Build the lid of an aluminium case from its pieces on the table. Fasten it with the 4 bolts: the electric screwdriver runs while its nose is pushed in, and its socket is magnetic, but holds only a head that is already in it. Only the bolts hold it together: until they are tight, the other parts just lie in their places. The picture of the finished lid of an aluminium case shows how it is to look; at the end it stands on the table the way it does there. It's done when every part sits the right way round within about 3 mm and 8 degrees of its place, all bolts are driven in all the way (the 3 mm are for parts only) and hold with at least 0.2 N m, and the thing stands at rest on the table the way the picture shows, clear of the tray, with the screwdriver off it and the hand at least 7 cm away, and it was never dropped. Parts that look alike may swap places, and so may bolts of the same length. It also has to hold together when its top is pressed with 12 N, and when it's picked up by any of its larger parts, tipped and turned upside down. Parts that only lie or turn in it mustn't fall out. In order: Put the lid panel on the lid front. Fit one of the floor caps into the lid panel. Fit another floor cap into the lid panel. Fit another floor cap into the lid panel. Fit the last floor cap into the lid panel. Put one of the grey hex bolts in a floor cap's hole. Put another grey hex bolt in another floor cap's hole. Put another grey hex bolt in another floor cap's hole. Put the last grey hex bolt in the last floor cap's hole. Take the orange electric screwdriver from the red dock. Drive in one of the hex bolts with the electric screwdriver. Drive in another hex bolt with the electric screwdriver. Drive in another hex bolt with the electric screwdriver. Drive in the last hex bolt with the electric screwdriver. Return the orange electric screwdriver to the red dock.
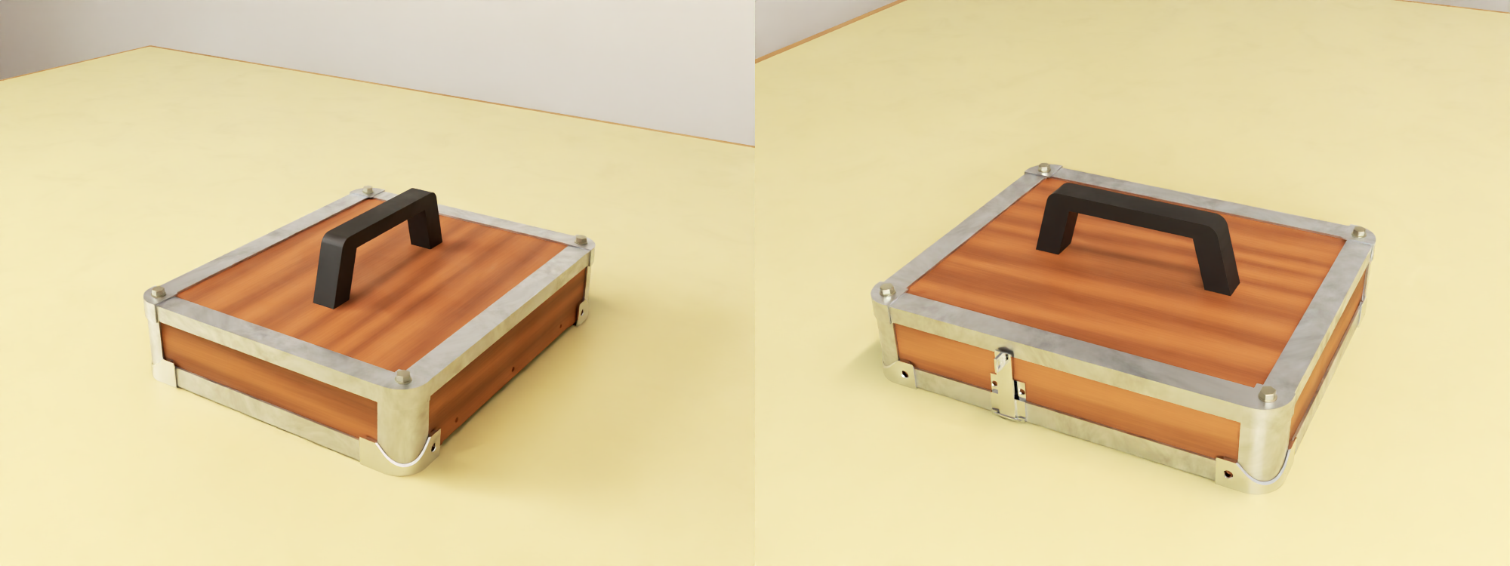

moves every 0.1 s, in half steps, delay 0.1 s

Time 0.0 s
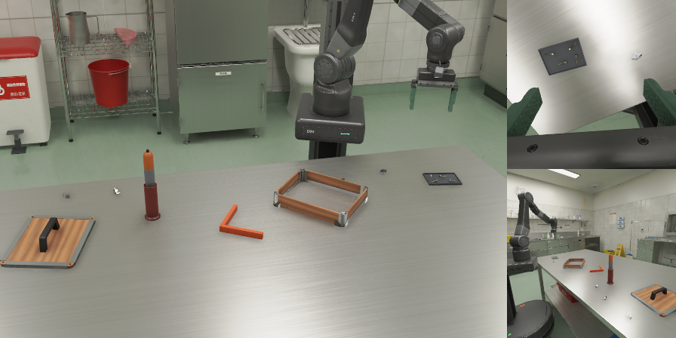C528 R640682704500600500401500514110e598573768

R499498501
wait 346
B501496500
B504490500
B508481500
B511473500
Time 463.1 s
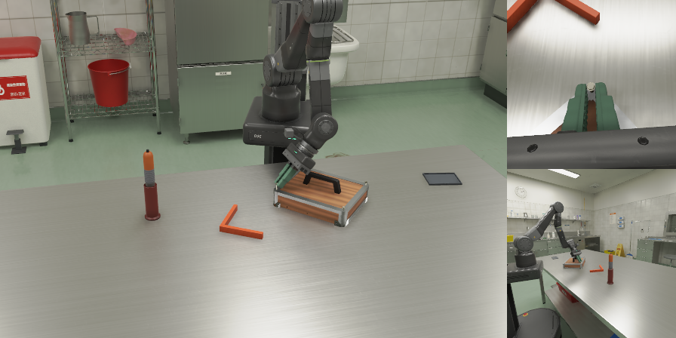C528 R517731664441577477462499593008e548601706

hold
hold
hold
hold
hold
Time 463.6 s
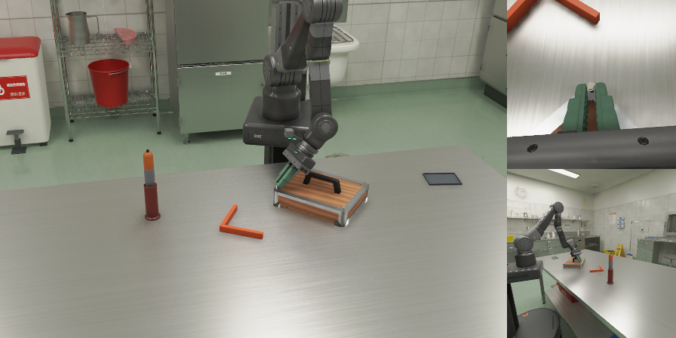C528 R517731664441577477462499593008e548601706

hold
hold
hold
hold
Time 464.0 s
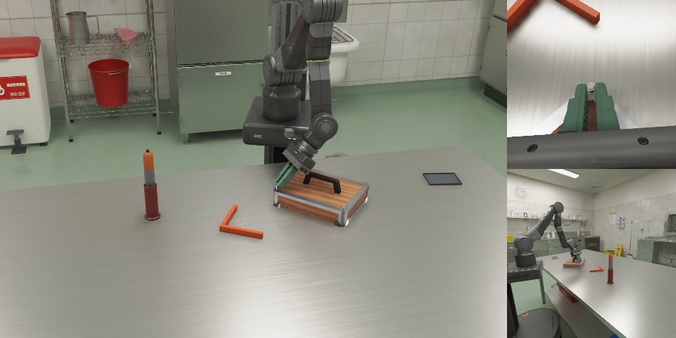C528 R517731664441577477462499593008e548601706

hold
hold
hold
hold
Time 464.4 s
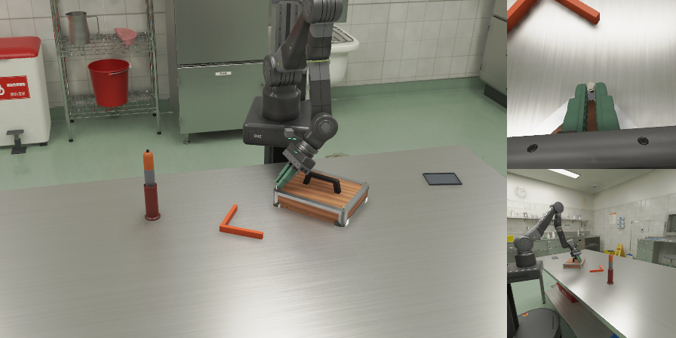C528 R517731664441577477462499593008e548601706

hold
hold
hold
hold
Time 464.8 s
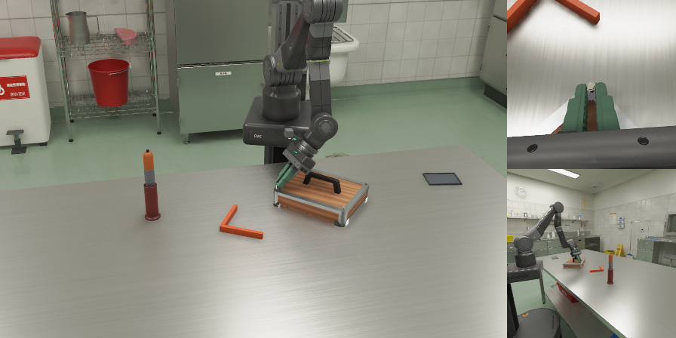C528 R517731664441577477462499593008e548601706

hold
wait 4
R500500503
R500502503
hold
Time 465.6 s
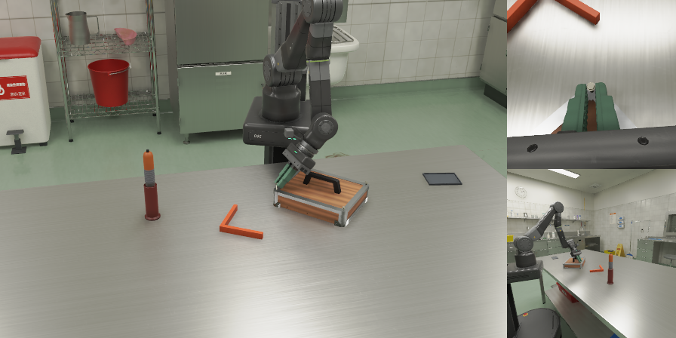C528 R518732664441577477462499593008e548601706

R500502503
R500502503
R499502501
hold
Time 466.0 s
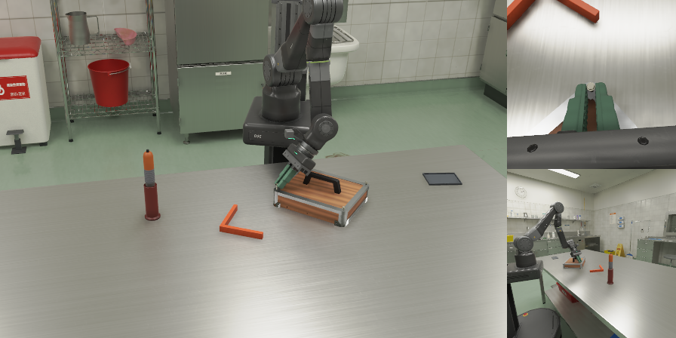C528 R518732664441577477462499592008e548601706

R499500501
hold
hold
hold
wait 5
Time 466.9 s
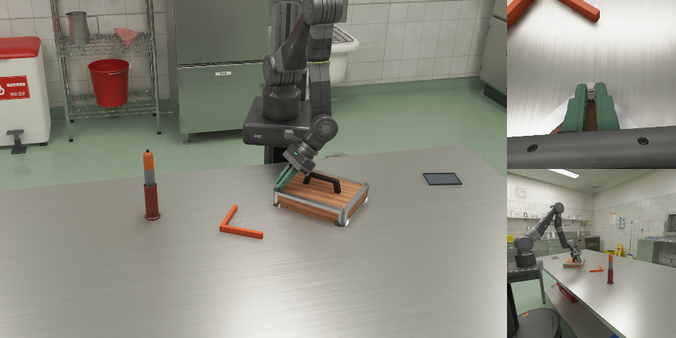C528 R518733664441577477462499592008e548601706

hold
hold
hold
hold
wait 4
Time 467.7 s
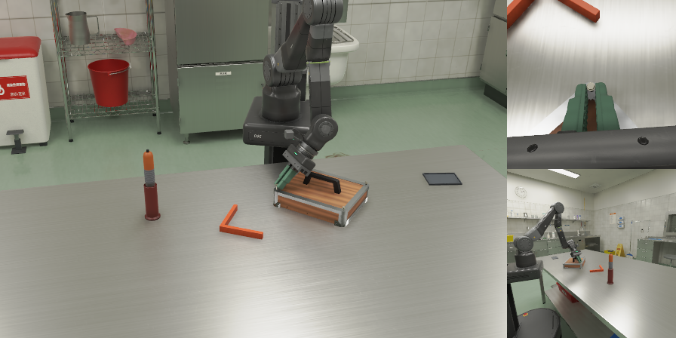C528 R518733664441577477462499592008e548601706

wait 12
R500498503500500500508
hold
hold
hold
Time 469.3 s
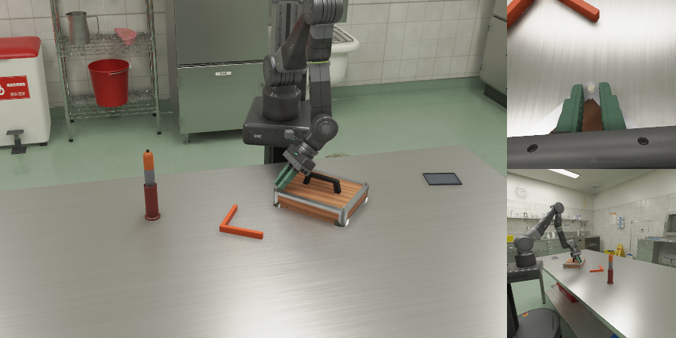C528 R518733664441577477462499593016e548601706

hold
hold
hold
hold
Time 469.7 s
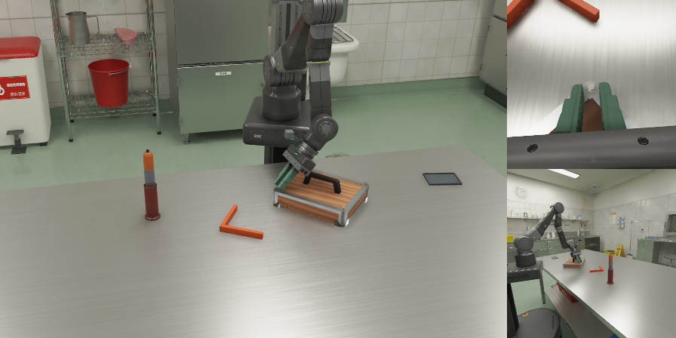C528 R518733664441577477462499592016e548601706

hold
hold
hold
hold
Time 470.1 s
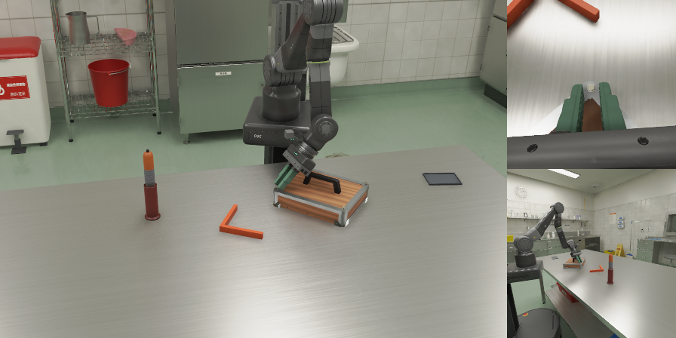C528 R518733664441577477462499592016e548601706

hold
hold
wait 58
R499496501
R499492501
